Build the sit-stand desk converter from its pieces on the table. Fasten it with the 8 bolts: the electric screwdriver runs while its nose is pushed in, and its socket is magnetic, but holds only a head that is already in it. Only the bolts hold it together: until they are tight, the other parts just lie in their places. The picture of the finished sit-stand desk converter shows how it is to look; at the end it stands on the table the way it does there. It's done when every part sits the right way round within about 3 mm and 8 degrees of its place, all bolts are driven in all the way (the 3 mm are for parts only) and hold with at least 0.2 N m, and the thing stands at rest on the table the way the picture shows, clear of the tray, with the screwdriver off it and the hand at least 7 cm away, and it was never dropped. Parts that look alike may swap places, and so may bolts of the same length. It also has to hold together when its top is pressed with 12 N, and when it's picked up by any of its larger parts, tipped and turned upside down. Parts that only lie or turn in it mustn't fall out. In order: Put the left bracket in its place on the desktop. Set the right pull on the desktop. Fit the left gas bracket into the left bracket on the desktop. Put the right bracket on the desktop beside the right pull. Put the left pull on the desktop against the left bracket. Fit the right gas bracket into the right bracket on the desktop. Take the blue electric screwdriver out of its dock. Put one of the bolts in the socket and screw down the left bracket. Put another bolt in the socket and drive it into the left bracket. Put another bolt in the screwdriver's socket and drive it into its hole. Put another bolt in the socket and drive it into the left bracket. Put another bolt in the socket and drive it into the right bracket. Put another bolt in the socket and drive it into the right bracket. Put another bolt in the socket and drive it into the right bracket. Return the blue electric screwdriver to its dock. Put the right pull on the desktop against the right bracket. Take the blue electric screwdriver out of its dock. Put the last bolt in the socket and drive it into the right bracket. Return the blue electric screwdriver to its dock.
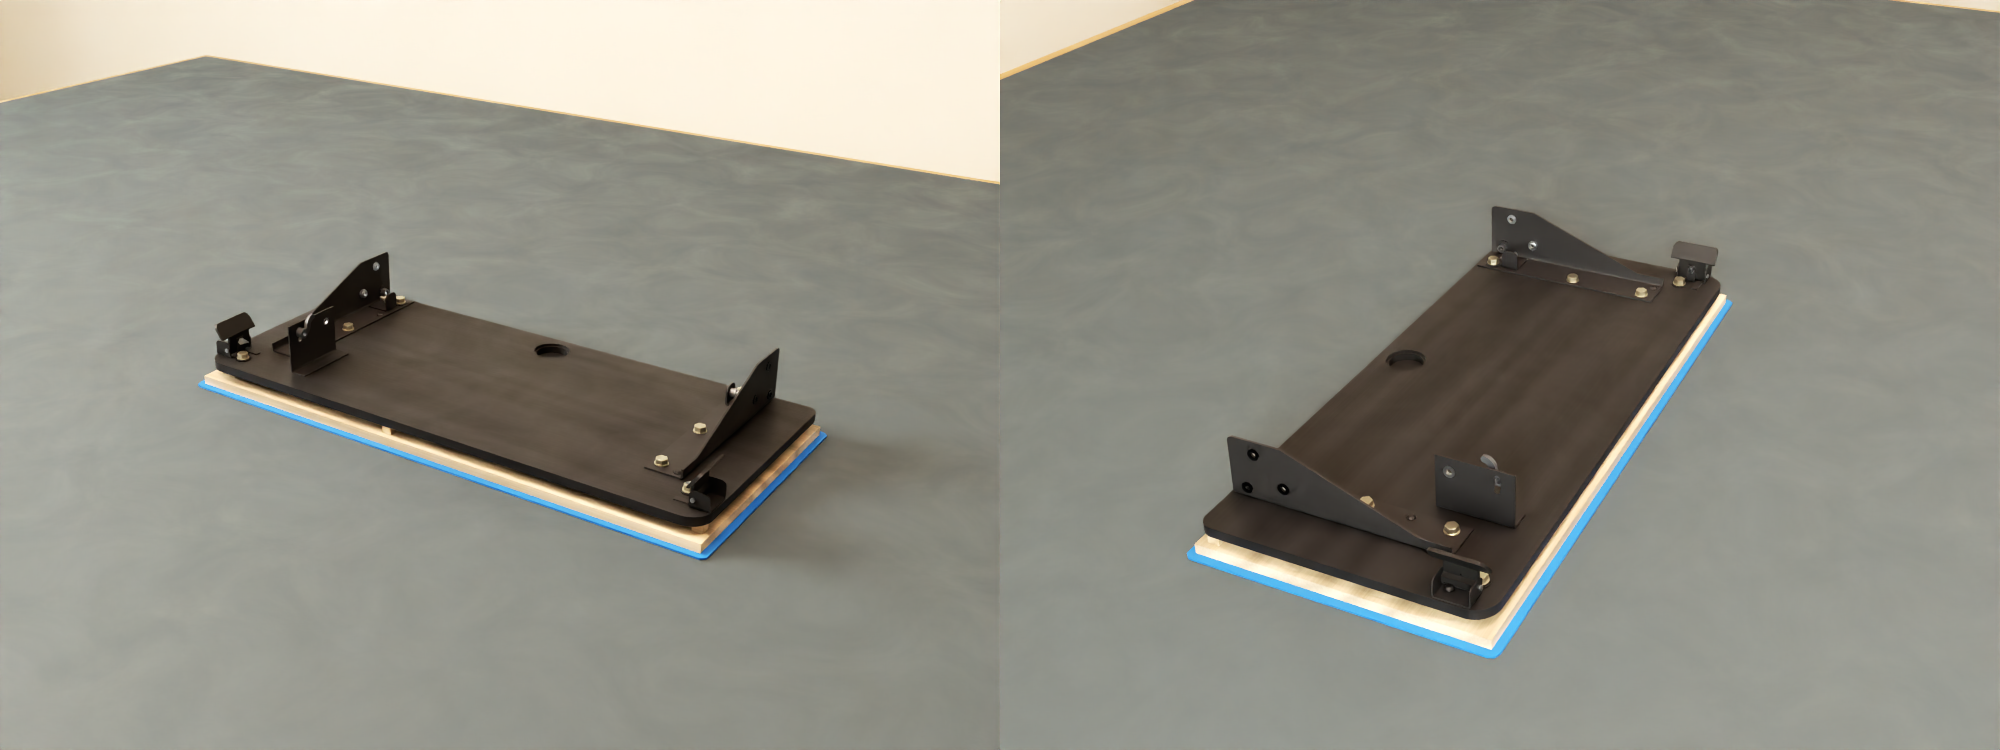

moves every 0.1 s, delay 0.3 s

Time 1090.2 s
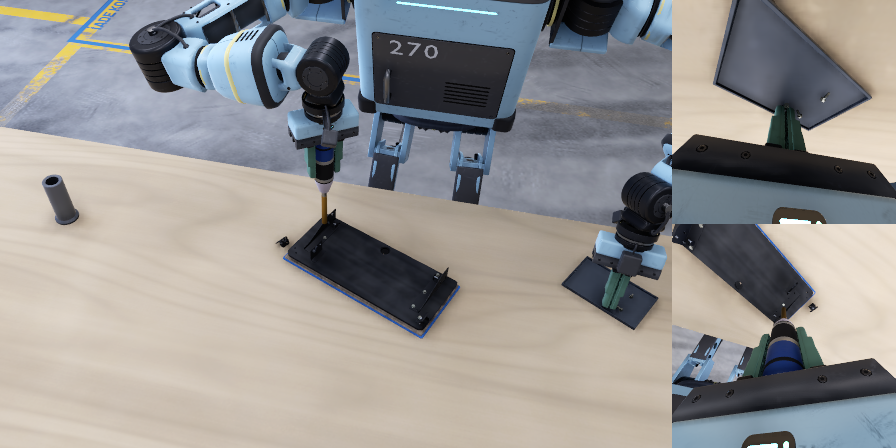C546 R495688469500600500406500465035e426647499 L627734429486593465593500463002e689641481

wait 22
R502499500
R506498499e503496494 L500499500
R512497498e507491488 L499495501501500501500
R521495496e514490480 L497489501501498502500
R530494494 L494485502502496504500
R539495493e529489468 L489481504505492508500
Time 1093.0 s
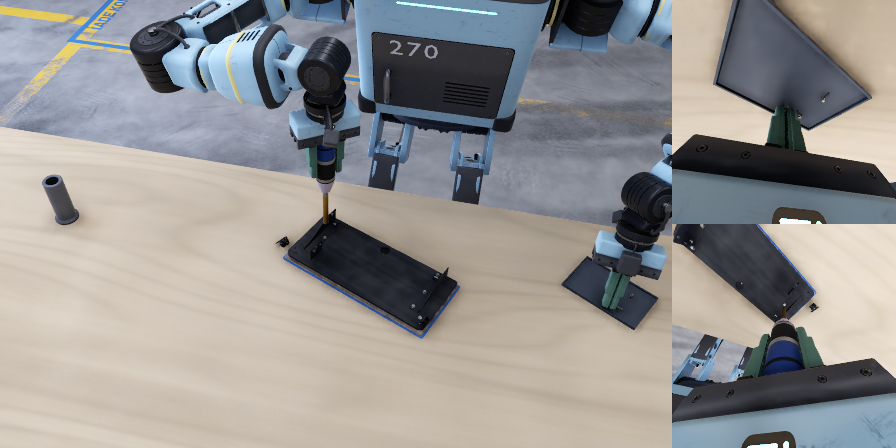C546 R497688469499600500406500465035e428646497 L627734429486593465593500463002e690640482

R545495492e535485465 L483478507508488512500
R546495493 L476478510510484515500
R545495494 L471483514513481517500
R543494493 L468487514515480518500
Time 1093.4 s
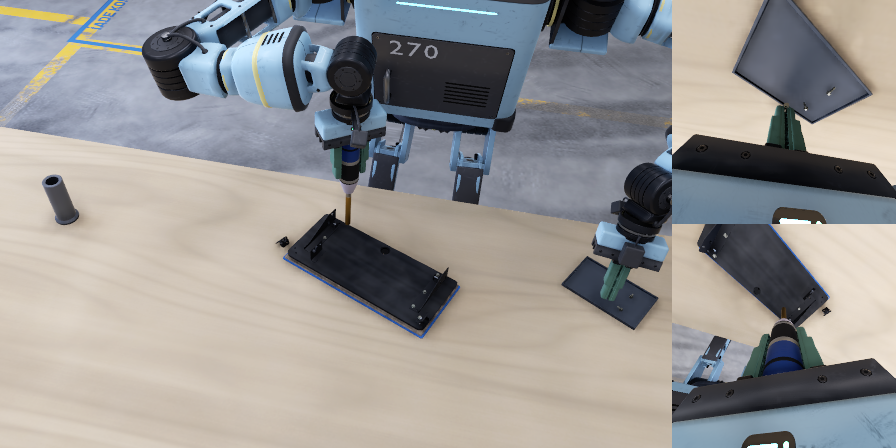C546 R509686467499600501406500465035e436643487 L624727430482593468595508470002e691638483

R544494492 L467493515516479518500
R546493491 L467497515518479518500
R547492491 L468499515520479517500
R546493492 L468499515521480515500
